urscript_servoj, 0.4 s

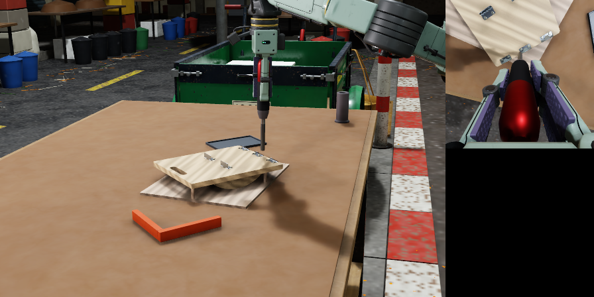R joints -66 105 75 103 72 100 -58, 691 102 203, 2 0 -100, 31 -95 0, 29. Torso joints 609. Base. Camera 386 1511 483, 27 -92 -28, -96 -27 -2
servoj([-1.1563, 1.8377, 1.3108, 1.7901, 1.2612, 1.7453, -1.0079])
rq_move(193)
set_torso([0.609])
set_base([0.000, 0.000, 0.0000])

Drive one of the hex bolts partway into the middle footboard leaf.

servoj([-1.1687, 1.8436, 1.2966, 1.8153, 1.2448, 1.7496, -1.0261])
rq_move(223)
set_base([0.000, 0.000, -0.0001])
